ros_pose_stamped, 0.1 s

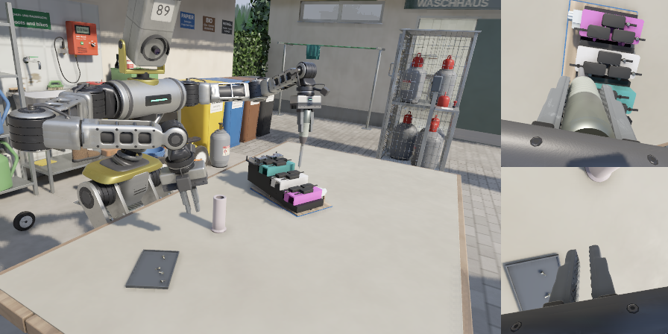R 435 -208 125, 9 24 -97, 78 58 22, 13. L 518 336 267, 15 -10 -98, -47 -88 2, 34. Base. Camera 963 -850 526, -46 83 -32, 86 51 7
right_pose: {position: {x: 0.4353, y: -0.2076, z: 0.1254}, orientation: {x: -0.438, y: -0.889, z: -0.131, w: 0.011}}
right_gripper: {position: 0.0127}
left_pose: {position: {x: 0.5180, y: 0.3359, z: 0.2667}, orientation: {x: 0.966, y: -0.242, z: 0.086, w: 0.030}}
left_gripper: {position: 0.0336}
base: {forward: 0.0000, left: 0.0000, turn_left: 0.000}

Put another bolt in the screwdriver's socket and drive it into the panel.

right_pose: {position: {x: 0.4270, y: -0.2465, z: 0.0969}, orientation: {x: -0.367, y: -0.928, z: -0.068, w: -0.010}}
left_pose: {position: {x: 0.5184, y: 0.3402, z: 0.2597}, orientation: {x: 0.966, y: -0.242, z: 0.087, w: 0.024}}
left_gripper: {position: 0.0237}
base: {forward: 0.0001, left: -0.0001, turn_left: 0.000}
